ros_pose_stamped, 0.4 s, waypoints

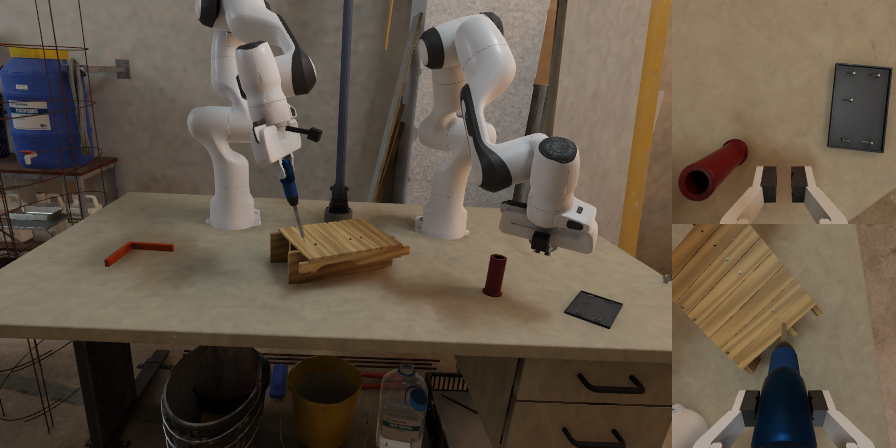R 468 -140 286, 5 28 -96, 97 -26 -3, 37. L 525 474 139, -36 25 -90, 59 81 -2, 11. Camera 1473 -36 515, -94 2 -33, 0 100 5
right_pose: {position: {x: 0.4680, y: -0.1403, z: 0.2863}, orientation: {x: -0.786, y: -0.601, z: -0.106, w: 0.098}}
right_gripper: {position: 0.0366}
left_pose: {position: {x: 0.5254, y: 0.4738, z: 0.1393}, orientation: {x: -0.305, y: -0.925, z: -0.063, w: 0.218}}
left_gripper: {position: 0.0110}

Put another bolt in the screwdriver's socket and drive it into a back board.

right_pose: {position: {x: 0.4673, y: -0.1423, z: 0.2839}, orientation: {x: -0.786, y: -0.601, z: -0.105, w: 0.097}}
right_gripper: {position: 0.0269}
left_pose: {position: {x: 0.5240, y: 0.5259, z: 0.1170}, orientation: {x: -0.546, y: -0.825, z: -0.077, w: 0.125}}
left_gripper: {position: 0.0079}
